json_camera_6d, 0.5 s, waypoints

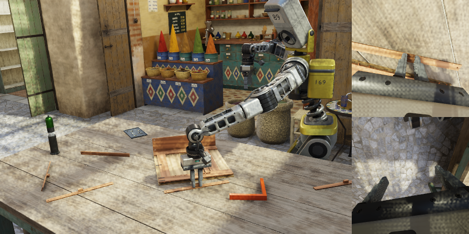R 426 -191 2011, 6 95 29, -38 29 -88, 110. L 82 261 1335, 6 95 30, -97 12 -19, 17. Base. Camera 677, -6 -95 -30
{"right": {"position": [0.426, -0.191, 2.011], "rotation": [0.922, 0.057, -0.382, -0.381, 0.293, -0.877], "gripper": 0.110}, "left": {"position": [0.082, 0.261, 1.335], "rotation": [0.219, 0.277, -0.936, -0.974, 0.121, -0.192], "gripper": 0.017}, "base": [0.000, 0.000, 0.000]}

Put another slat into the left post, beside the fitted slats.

{"right": {"position": [0.426, -0.191, 2.011], "rotation": [0.922, 0.058, -0.382, -0.381, 0.293, -0.877], "gripper": 0.110}, "left": {"position": [0.080, 0.235, 1.332], "rotation": [0.214, 0.278, -0.936, -0.975, 0.121, -0.187], "gripper": 0.010}, "base": [0.000, 0.000, 0.000]}
